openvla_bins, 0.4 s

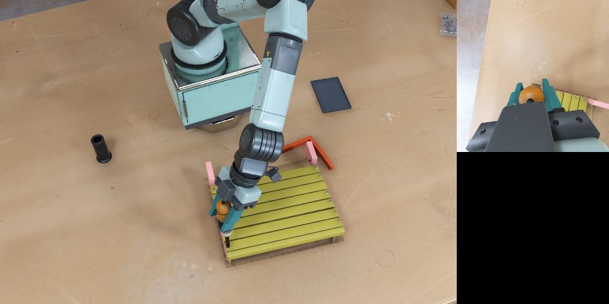R -15 153 1163, -37 77 52, -58 -63 52, 39. Camera 1219, -5 -62 -78

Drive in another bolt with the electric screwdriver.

128 128 128 128 128 128 80
